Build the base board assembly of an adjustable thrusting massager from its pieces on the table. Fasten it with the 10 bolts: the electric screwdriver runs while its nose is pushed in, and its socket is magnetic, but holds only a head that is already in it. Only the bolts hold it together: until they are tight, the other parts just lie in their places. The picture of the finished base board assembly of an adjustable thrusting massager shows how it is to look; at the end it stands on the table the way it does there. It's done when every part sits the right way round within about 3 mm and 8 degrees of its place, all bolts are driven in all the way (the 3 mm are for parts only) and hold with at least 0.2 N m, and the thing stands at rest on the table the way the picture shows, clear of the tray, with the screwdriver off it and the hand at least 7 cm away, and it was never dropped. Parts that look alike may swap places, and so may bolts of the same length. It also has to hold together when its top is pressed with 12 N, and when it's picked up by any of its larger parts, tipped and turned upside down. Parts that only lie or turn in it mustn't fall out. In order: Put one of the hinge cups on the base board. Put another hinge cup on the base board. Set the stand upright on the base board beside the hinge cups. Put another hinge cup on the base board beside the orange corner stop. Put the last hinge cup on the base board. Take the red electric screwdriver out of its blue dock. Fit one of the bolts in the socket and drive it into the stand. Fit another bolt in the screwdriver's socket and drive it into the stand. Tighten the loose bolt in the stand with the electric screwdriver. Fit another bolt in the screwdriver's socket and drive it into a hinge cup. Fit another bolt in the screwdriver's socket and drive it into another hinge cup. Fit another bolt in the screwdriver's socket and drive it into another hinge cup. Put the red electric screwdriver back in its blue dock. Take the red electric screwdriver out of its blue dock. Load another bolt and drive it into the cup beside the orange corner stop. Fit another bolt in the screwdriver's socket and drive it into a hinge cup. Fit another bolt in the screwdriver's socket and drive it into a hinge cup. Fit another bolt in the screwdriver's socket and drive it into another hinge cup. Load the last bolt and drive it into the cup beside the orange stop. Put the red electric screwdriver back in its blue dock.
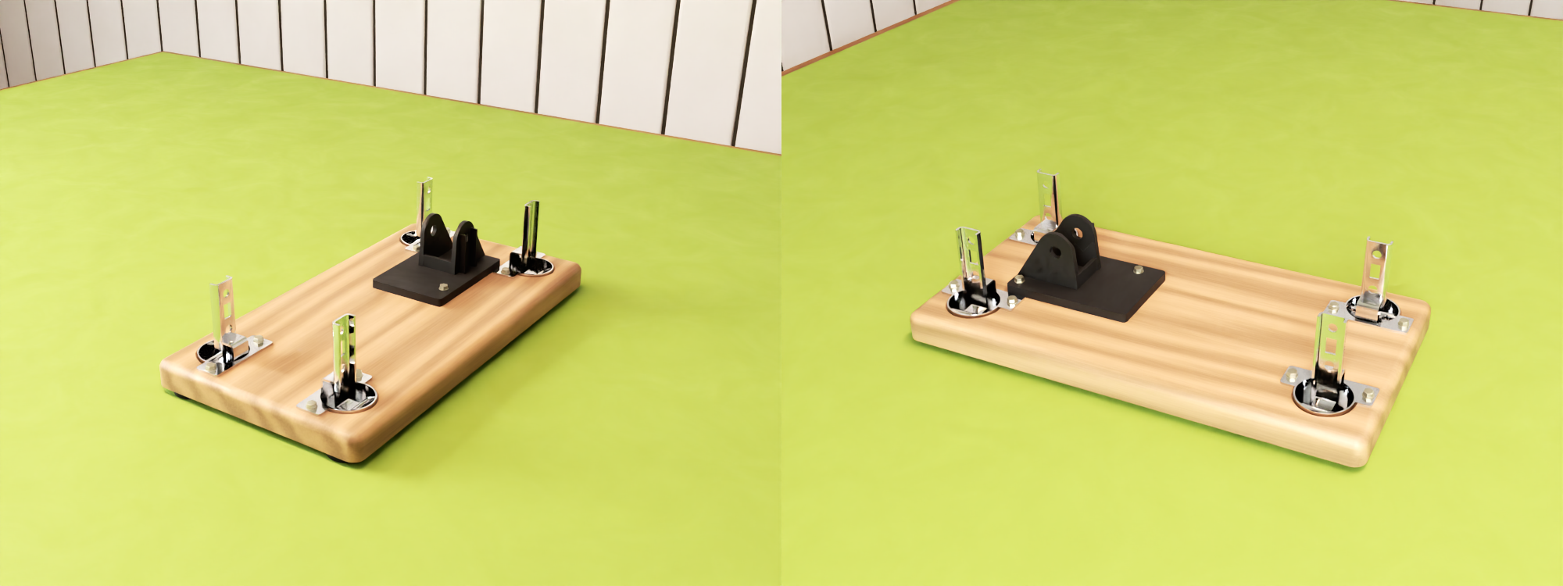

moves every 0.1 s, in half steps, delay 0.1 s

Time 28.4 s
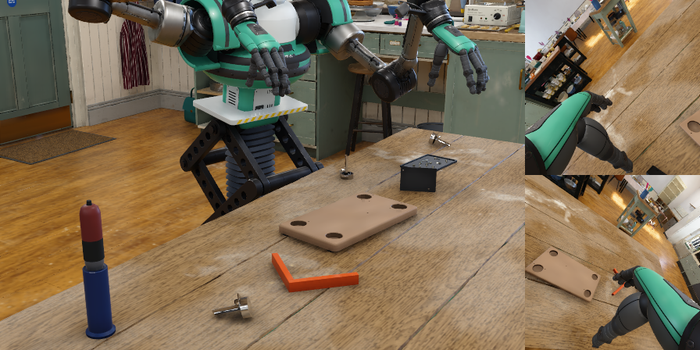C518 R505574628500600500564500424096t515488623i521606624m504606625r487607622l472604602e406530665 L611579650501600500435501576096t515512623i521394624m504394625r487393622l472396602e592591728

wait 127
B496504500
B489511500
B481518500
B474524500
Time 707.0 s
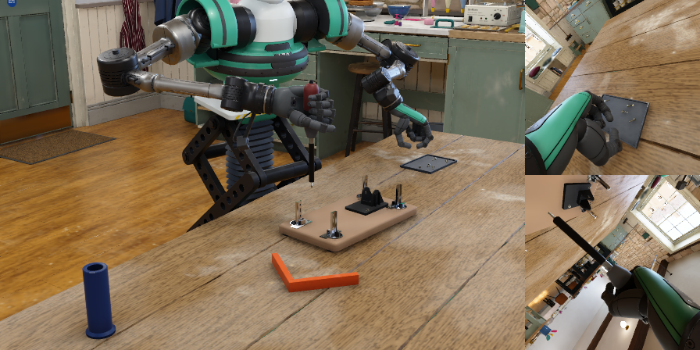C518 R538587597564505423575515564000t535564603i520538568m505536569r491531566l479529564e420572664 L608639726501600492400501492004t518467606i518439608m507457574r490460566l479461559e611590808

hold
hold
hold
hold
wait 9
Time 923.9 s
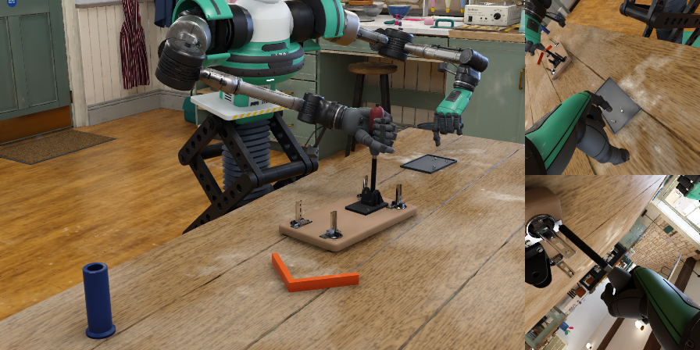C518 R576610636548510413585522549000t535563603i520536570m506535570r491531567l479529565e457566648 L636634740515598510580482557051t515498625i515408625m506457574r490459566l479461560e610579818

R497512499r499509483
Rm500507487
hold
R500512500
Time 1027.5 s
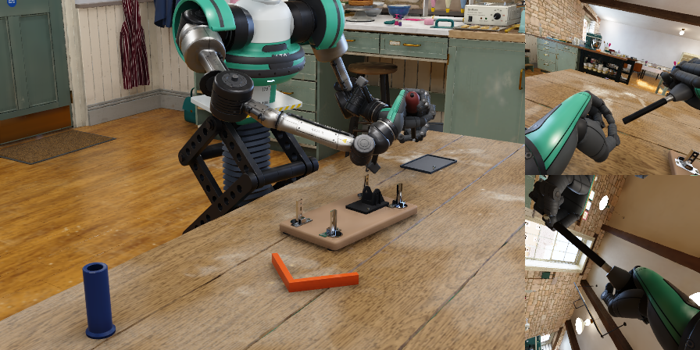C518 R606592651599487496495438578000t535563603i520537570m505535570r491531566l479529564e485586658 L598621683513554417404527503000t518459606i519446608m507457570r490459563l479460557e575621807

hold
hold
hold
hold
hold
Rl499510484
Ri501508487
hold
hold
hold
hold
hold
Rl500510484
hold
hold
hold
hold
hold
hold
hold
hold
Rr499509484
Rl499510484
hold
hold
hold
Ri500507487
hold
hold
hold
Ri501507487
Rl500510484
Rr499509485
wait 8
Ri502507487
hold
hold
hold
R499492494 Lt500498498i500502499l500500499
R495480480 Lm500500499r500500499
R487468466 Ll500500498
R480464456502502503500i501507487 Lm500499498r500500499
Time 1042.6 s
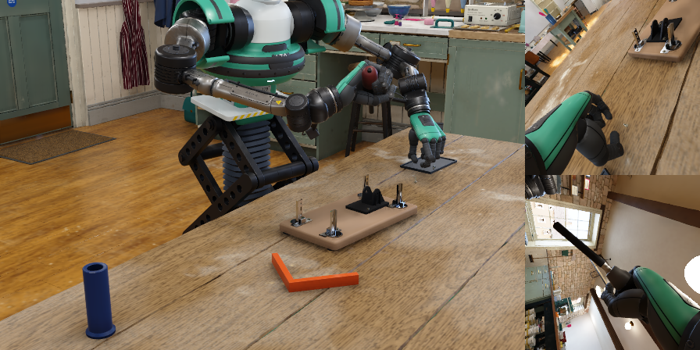C518 R574575613597515481524429566000t535563603i520537570m505535570r491531566l479529564e454568648 L604640691494600501469497595013t517472607i518434607m507456574r490460566l479461560e610590798

L474492515513500499500t499508500i499492500
L474494515513502499500t500502500i500498500
L473498518513502499500t499506500i499494500
L478502517512500500500t500503500i500497500
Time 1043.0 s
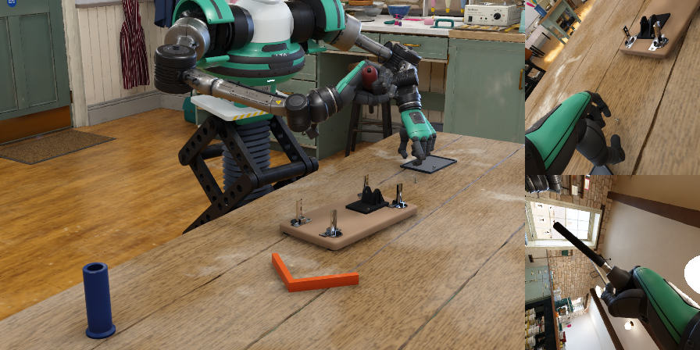C518 R574575613597515481524429566000t535563603i520537570m505535570r491531566l479529564e454568648 L598639694495599510469489594022t517478606i517428608m507456574r490460566l479461560e611589796

L485514511507500501500t499508503i499492503
L494522506t499511510i499489511
L499520503t499512515i499486517
Rl499510484 L504512502t500512513i500492512
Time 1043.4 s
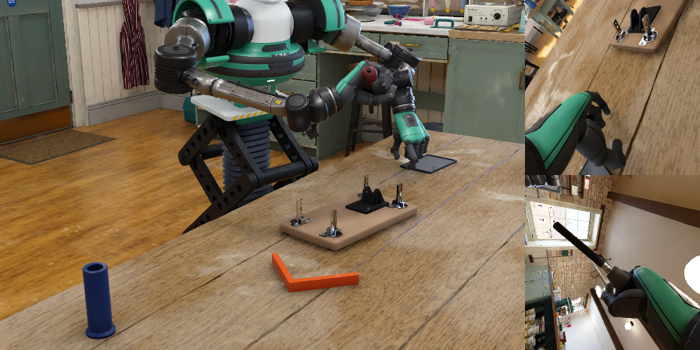C518 R574575613597515481524429566000t535563603i520537570m505535570r491531566l479529564e454568648 L595642697495599516469484594035t516487611i515418613m507456574r490460566l479461560e610591795

L508506502t502507507i500496505
L511502503t501502502
L512498505t501501501
L513498506
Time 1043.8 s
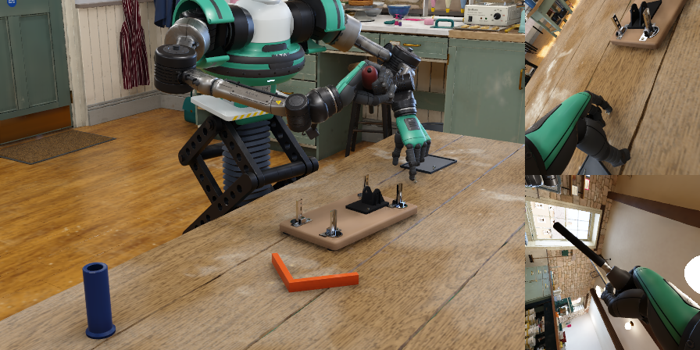C518 R574575613597515481524429566000t535563603i520537570m505535570r491531566l479529564e454568648 L596644697495599516469484594051t517498624i515408625m507456574r490460566l479461560e610591796

L512496505t498501500
L511492503t498498499i500502499
L508478502t499493494i500508490
L504466500t500489486i501513482
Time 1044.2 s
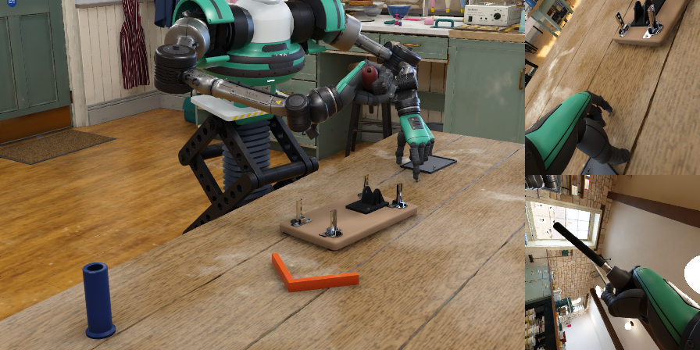C518 R574575613597515481524429566000t535563603i520537570m505535570r491531566l479529564e454568648 L599643698495599516469484594051t516498624i515409625m507456574r490460566l479461560e610590797

L508472493496500500500t500489484i501510485
Ri500507487 L516488484488500500500t500491488i501509492
Rl500510483 L520502482487500501500t501488495i501510499
L520506482487498501500t501490498i501512500
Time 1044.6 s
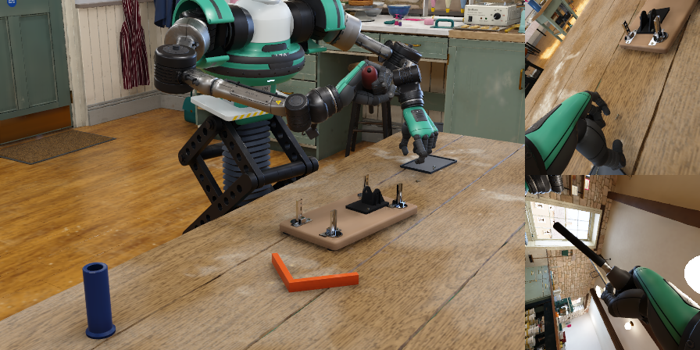C518 R574575613597515481524429566000t535563603i520537570m505535570r491531566l479529564e454568648 L601638696495599512469487594029t516484608i516424608m507456574r490460566l479461560e611588798

L518506483487498501500t501490499i501511500
L518506483487500501500t501494500i501505500
Ri501507486 L516504484487500501500t501496500i501503500
Rl499510484 L514504485488500500500t500498500i500501500
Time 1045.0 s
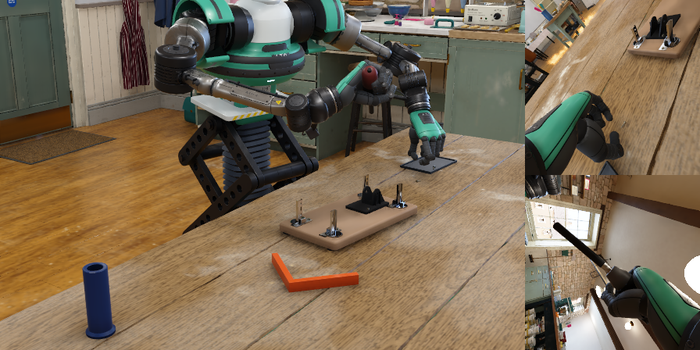C518 R574575613597515481524429566000t535563603i519537570m505535570r491531566l479529564e454568648 L605640692494600503469496595010t517472606i518437608m507456574r490460566l479461560e611589799

L508504491t500500498i501507497m500500499r500500499l500500499
Lt501492495i502513493m500500497r500500497l500500497
Rl500511485 Lt502484492i503517490l501500497
Lt502487495i502509495m500500497r500500497l501499497
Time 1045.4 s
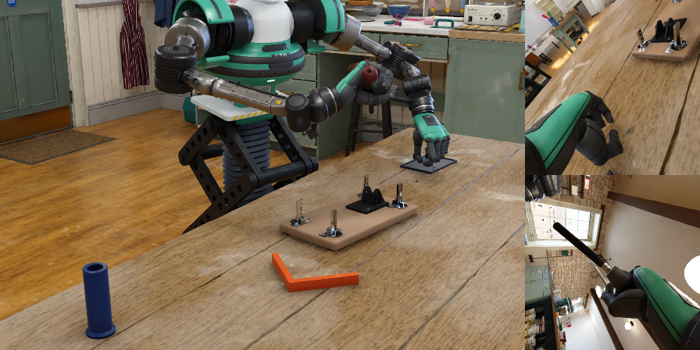C518 R574575613597515481524429566000t535563603i520537570m505535570r491531566l479529564e454568648 L607640689494600498469501595003t518468604i519445605m507456573r490460564l479461559e610590799

Lt499504503i497489506m499500502r500500502l500500502
Ri502507487 Li498489505l500500502
Lt499506504m500500503r499500503
Li499497501l500500501
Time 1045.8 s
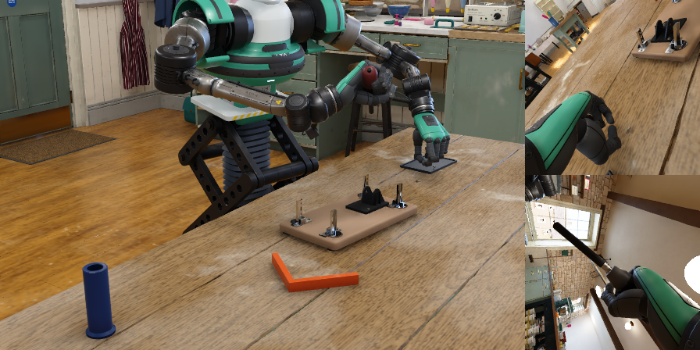C518 R574575613597515481524429566000t535563603i520537570m505535570r491531566l479529564e454568648 L607640690494600498469501595000t518464604i519442607m506456573r491460564l479461558e610590799

Lr500500501
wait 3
Ri501507487r499509484
hold
hold
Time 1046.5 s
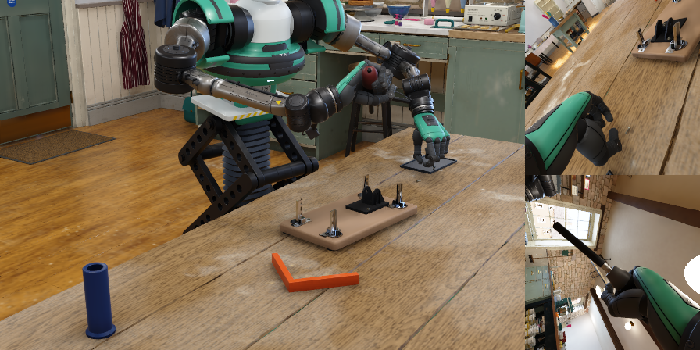C518 R574575613597515481524429566000t535563603i520537570m505535570r491531566l479529564e454568648 L607640690494600498469501595004t517467607i518439608m506456574r490460566l479461559e610590799

hold
Rr499510486l499511485
hold
hold
hold
hold
Rr499510487
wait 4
Rl499511486
hold
Rr498510488
Rl500510485
hold
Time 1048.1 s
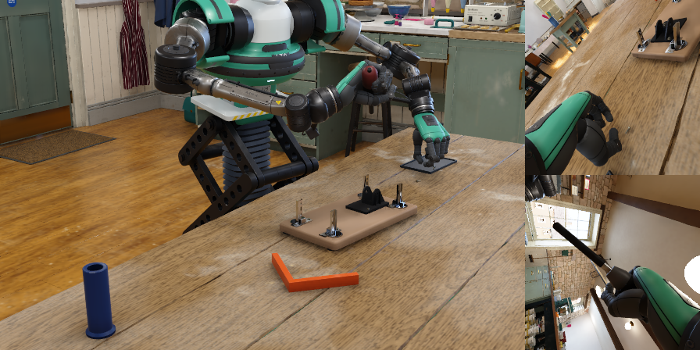C518 R574575613597515481524429566000t535563603i520537570m505535570r491530565l478530565e454568648 L607640690494600498469501595004t517467607i518439608m506456574r490460566l479461559e610590799

hold
Rr499510487
Rl499509484
Ri501507486
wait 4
Rl500510484
hold
Rr500509486
Rl500509483
hold
Rm500507487
Rr499509485
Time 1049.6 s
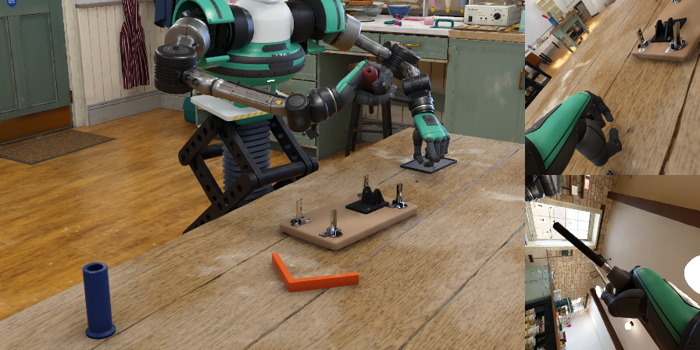C518 R574575613597515481524429566000t535563603i520537570m505535570r491531566l479529564e454568648 L607640690494600498469501595004t517467607i518439608m506456574r490460566l479461559e610590799

hold
hold
hold
hold
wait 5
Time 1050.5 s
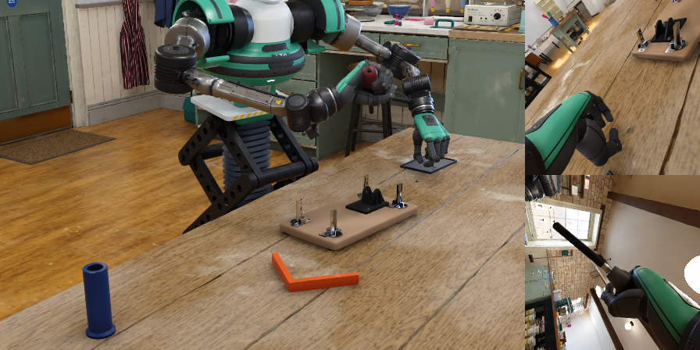C518 R574575613597515481524429566000t535563603i520537570m505535570r491531566l479529564e454568648 L607640690494600498469501595004t517467607i518439608m506456574r490460566l479461559e610590799

hold
L501500502500498500500
L498506501498492501500
L495514503498486501500
Rr499510487l500510485 L490522503500480500500
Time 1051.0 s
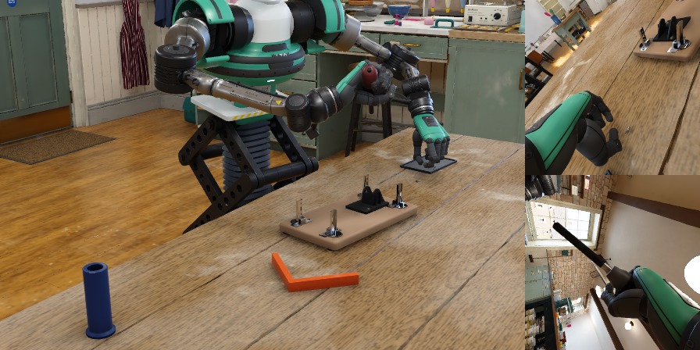C518 R574575613597515481524429566000t535563603i520537570m505535570r491530565l479529564e454568648 L607641690494600497465501594004t517467607i518439608m506456574r490460566l479461559e610590799

L490526503500474500500
L490528503500476500500
L493526504500480500500e495514496
L497524502
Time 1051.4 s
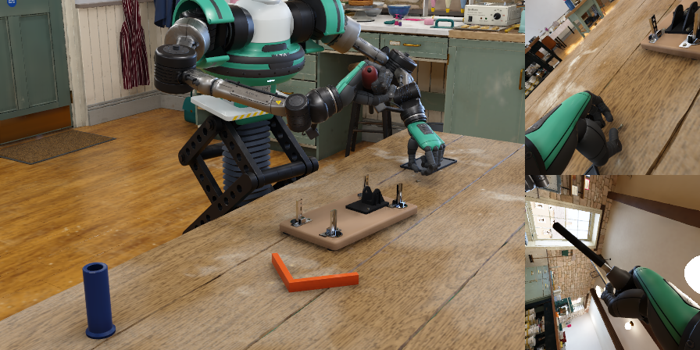C518 R574575613597515481524429566000t535563603i520537570m505535570r491530565l479529564e454568648 L605647690494600496450501587005t517467607i518439608m506456574r490460566l479461559e608594799

L498522501
hold
Rr499510488 L499504503
hold
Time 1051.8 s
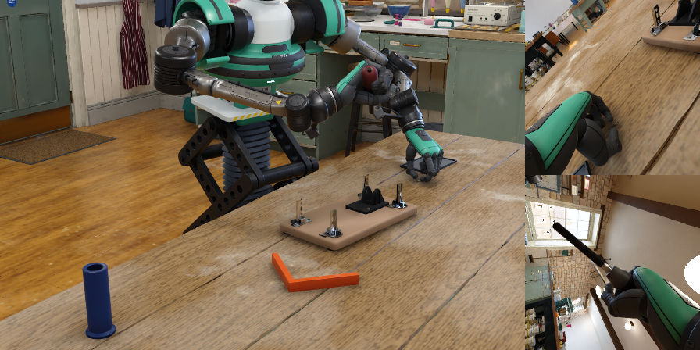C518 R574575613597515481524429566000t535563603i520537570m505535570r491530565l479529564e454568648 L605651690494600496448501585005t517467607i518439608m506456574r490460566l479461559e607596798

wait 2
Rl499510485
hold
L500502500
L499504498
L499506498
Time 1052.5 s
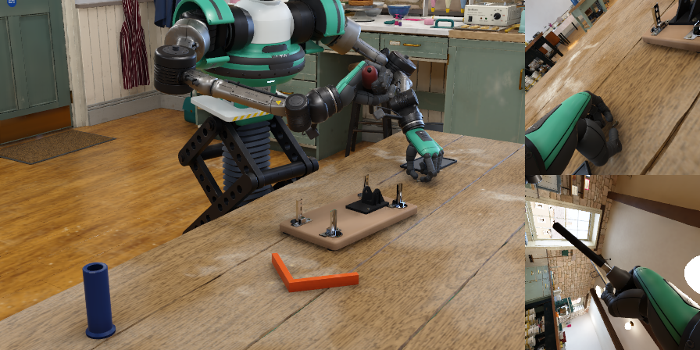C518 R574575613597515481524429566000t535563603i520537570m505535570r491530565l478529564e454568648 L605651690495600496448501585005t517467607i518439608m506456574r490460566l479461559e607596798

L500506500
L500506500
L500498500
Rl500510485
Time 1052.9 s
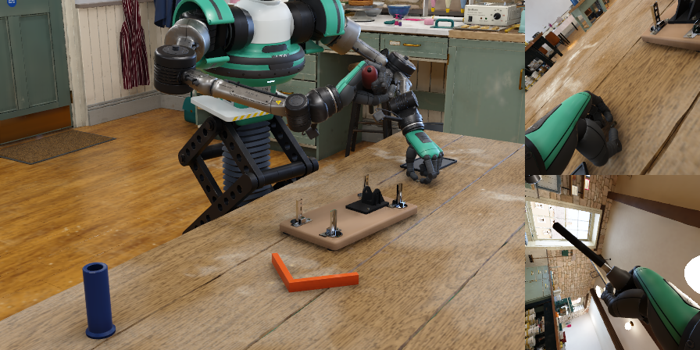C518 R574575613597515481524429566000t535563603i520537570m505535570r491530565l478529564e454568648 L605652690495600495448501585004t517467606i518439608m506456574r490460566l479461559e607596798

hold
Rm501507487r498511488
L499500503
hold
Ri501507487
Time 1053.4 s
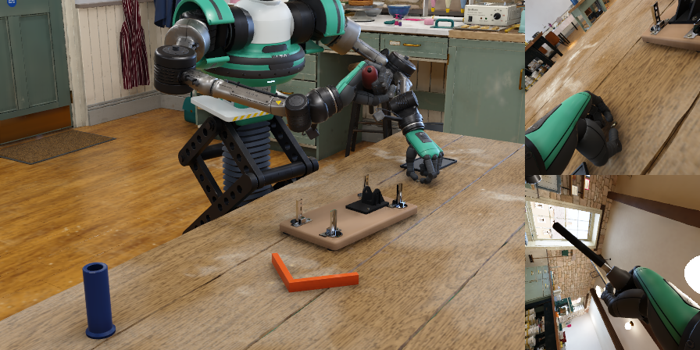C518 R574575613597515481524429566000t535563603i520537570m506535570r491531566l479529564e454568648 L605652690495600496448501585005t517467607i518439608m506456574r490460566l479461559e607596798

Rm500507487r499510487 Lt500498500i500501500
L500500500500498500500t500498499
Lt501497499i501503499m500500497r500500498l500500498
Lt501497498r500500497
Li500503499m500500497r500500497l501500497
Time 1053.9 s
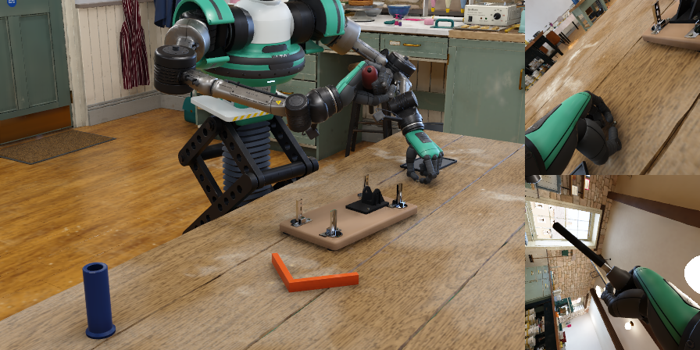C518 R574575613597515481524429566000t535563603i520537570m506535570r491531567l479529564e454568648 L605652690495600496447501585001t518464606i519441607m506456572r490460565l479461558e607597798

Lt500498499m500500497r500500497
Rr499509486 Lm500500497r500500497l501499498
Lt500499501i500501500m500500497r500500497l500500498
Li500501500m500500497l500500498
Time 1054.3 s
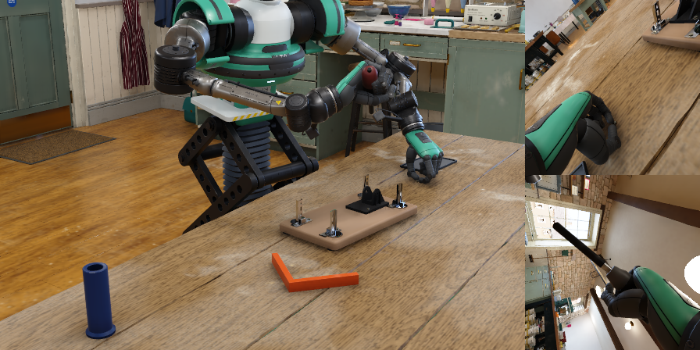C518 R574575613597515481524429566000t535563603i520537570m506535570r491531566l479529564e454568648 L605652690495600496447501585000t518462604i519443606m507456568r490460561l479460555e607597798

Lt500498500i500502500m500500497r500499498l500499498
Rm500507487 L498500501t500499500i500501500
Lt500498500i500502500l500499499
Lt500498500r499499499
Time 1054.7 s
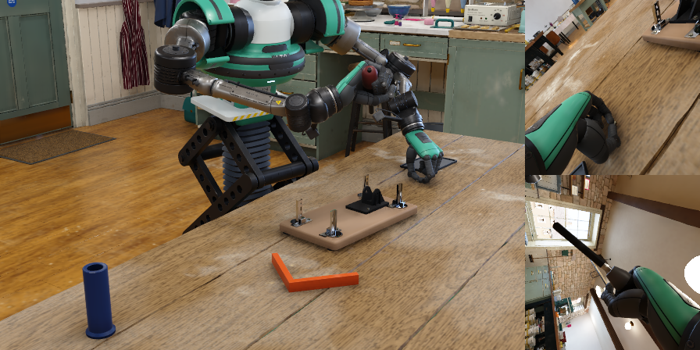C518 R574575613597515481524429566000t535563603i520537570m506535570r491531566l479529564e454568648 L605652690495600496447501585000t518461605i519445606m507456565r491459559l479459553e607597798

Rr500509485 L500500500i500502500
Rl500511486 Lt500498499r500499499
L501502502m500499499r500499499
Li501502499
